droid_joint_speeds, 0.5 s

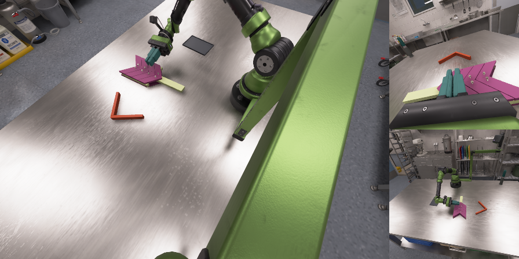R joints 15 59 3 86 35 108 5, 454 106 836, -6 98 -18, 99 4 -10, 6. Camera 11 450 1282, 21 -34 -92, -85 -52 0

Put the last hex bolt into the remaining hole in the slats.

[0.01, 0.09, 0.02, -0.03, 0.01, 0.00, -0.05, 0.96]
